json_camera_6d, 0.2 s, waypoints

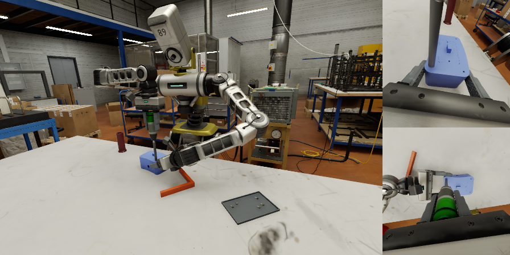R -157 -2 724, 4 96 27, -91 -8 41, 35. L -135 154 797, -62 25 75, 71 -23 66, 81. Base. Camera 406, -5 -96 -28
{"right": {"position": [-0.157, -0.002, 0.724], "rotation": [-0.413, 0.264, -0.872, -0.910, -0.075, 0.409], "gripper": 0.035}, "left": {"position": [-0.135, 0.154, 0.797], "rotation": [-0.341, -0.940, 0.035, 0.710, -0.232, 0.665], "gripper": 0.081}, "base": [0.000, 0.000, 0.000]}

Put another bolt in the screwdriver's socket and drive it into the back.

{"right": {"position": [-0.157, 0.001, 0.725], "rotation": [-0.413, 0.265, -0.871, -0.910, -0.074, 0.409], "gripper": 0.024}, "left": {"position": [-0.133, 0.157, 0.798], "rotation": [-0.342, -0.939, 0.037, 0.710, -0.233, 0.664], "gripper": 0.071}, "base": [0.000, 0.000, 0.000]}
